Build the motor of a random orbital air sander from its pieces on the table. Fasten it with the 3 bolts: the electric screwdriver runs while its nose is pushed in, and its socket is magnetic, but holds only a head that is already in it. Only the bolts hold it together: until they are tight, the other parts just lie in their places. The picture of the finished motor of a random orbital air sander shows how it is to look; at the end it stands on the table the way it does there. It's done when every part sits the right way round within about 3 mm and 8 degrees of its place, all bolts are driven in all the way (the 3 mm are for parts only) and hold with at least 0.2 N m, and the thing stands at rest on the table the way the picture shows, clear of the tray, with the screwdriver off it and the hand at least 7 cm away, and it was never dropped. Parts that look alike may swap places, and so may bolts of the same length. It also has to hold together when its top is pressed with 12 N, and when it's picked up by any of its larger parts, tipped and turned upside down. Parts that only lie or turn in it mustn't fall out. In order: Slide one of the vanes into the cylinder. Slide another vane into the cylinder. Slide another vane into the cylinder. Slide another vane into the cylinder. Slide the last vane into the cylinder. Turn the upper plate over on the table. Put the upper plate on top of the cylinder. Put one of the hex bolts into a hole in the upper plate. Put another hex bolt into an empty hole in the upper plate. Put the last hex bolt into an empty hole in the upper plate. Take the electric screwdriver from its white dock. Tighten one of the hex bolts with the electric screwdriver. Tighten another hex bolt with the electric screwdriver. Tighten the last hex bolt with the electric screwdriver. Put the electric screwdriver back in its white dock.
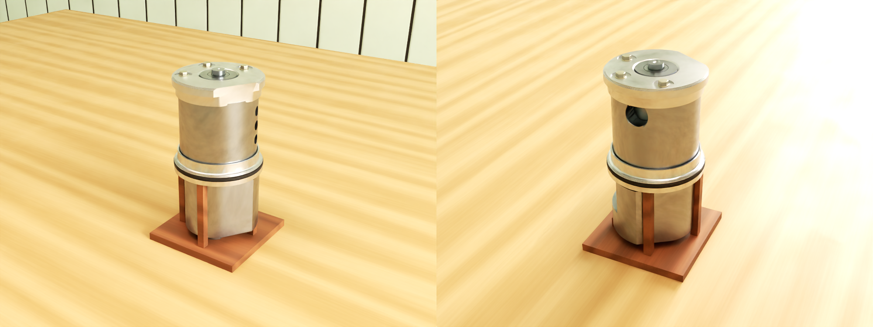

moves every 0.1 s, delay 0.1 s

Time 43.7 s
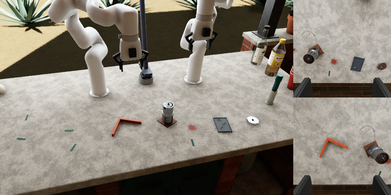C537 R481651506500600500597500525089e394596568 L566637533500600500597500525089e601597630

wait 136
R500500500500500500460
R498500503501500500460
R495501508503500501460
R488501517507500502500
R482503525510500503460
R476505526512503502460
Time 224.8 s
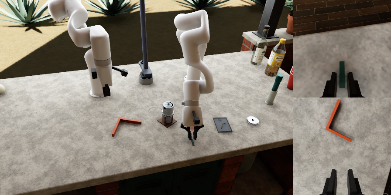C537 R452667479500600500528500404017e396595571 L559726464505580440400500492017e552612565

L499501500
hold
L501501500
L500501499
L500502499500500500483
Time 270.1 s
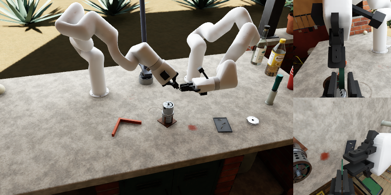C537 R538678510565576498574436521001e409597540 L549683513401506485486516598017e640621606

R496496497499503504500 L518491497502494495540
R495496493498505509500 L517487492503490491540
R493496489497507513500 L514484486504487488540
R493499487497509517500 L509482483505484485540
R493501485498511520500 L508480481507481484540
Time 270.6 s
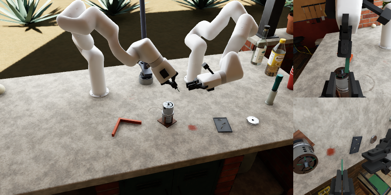C537 R536676507557582492582445517001e411594547 L557678510406518472475514596024e633613616

R494502484500512521500 L508480481508480484540
R494502484502512520500 L509479480509480485540
R494502486505513519500 L508479480510481485537
R493503488508514517500 L507479479511481485500
R493504489510514515500 L507479477512481486500
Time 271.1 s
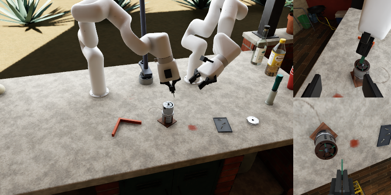C537 R532677499519597486598480495001e434592561 L562666499432551448444511582074e609599627

R492505487512515514500 L507478476512481487500
R492505487513516512500 L507480478513482489500
R492506488514517512500 L507480479514482489500
R492507488515517511500 L508481480515481489500
R493508490514515509500 L509481479516481490500
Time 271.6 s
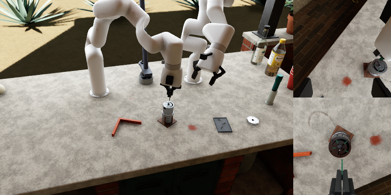C537 R529680493496600503595504469001e455599565 L566656489461573445424508565088e591593624

R492510491511513507500 L509481478517482492500
R494510493508509505500 L510480479517482493500
R496509496505505502500 L510481481516482494500
R498505498503503501500 L513486483514481495500
R499502499501501500500 L517496489510480498500
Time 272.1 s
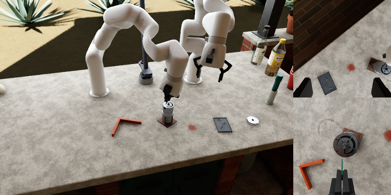C537 R526685490488597523585522453001e467608557 L571646477490592463407504535088e581591605

L521505496505479500500
L524515503499479501500
L527523508495478500500
R500500500 L529527511493478500500
L528528512491477500500
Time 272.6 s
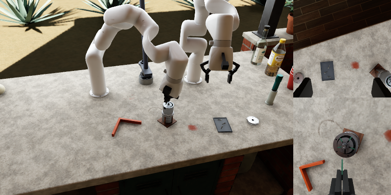C537 R525685489488596523585523453001e467608557 L582651477502594465400503501088e581591604

L529530512490476499500
L527530512491477498500
L530531513491477497500
L530530513491477496500
L529530513492477495500
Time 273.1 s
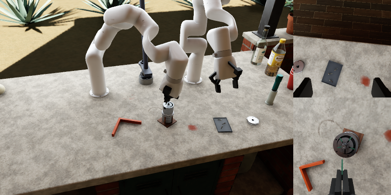C537 R525685489488596523585522453001e467608557 L597666483521587456408502460088e580591612

L527530512492478495500
L528532514493477495500
L528532515493477494500
L528530514494477493500
L529531514494476493500
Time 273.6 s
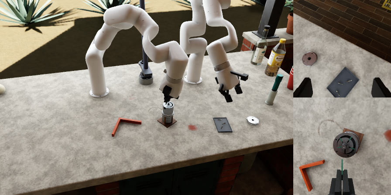C537 R525685489488596523585522453001e467608557 L612682490546578459432501427088e578591608

L528528512495477493500
L528527511495477492500
L526528510496477491500
L525529510497476491500
L525529510498477491500
